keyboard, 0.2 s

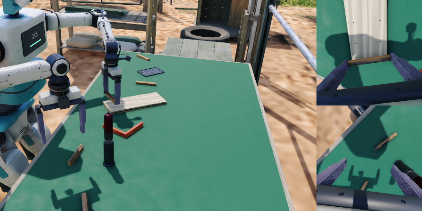R -294 671 1009, 0 100 0, 84 0 54, 128. L -187 772 1515, 0 100 0, 53 0 -85, 119. Base. Camera 1598, 3 47 88, 100 -6 0

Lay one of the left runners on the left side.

L> f13 e3 x10
